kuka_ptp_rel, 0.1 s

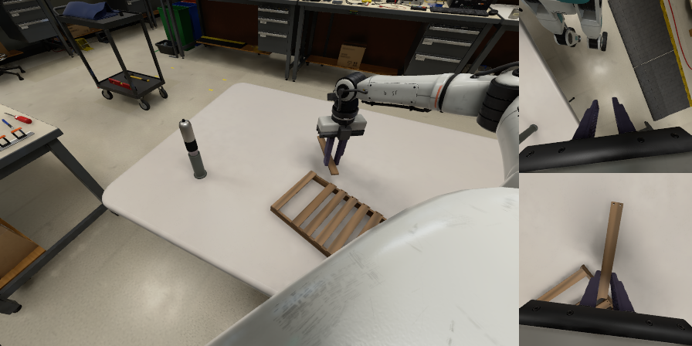R joints 84 70 -102 76 -89 75 36, 442 -526 75, -6 -2 -100, -50 -87 5, 24. L joints 108 61 -92 117 -76 98 -107, 386 263 281, -1 0 -100, -26 96 0, 33. Torso joints 379. Base. Head -32 48. Camera 137 -42 586, 57 -35 -74, -53 -85 0

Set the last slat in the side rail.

R: PTP_REL {A1 1.44, A2 -0.59, A3 -2.08, A4 3.71, A5 0.06, A6 0.31, A7 9.32}
R: GRIP(0.3)
L: PTP_REL {A1 -0.15, A2 0.08, A3 -0.09, A4 0.13, A5 -0.17, A6 -0.18, A7 0.02}
SET_torso({t1 1.6})
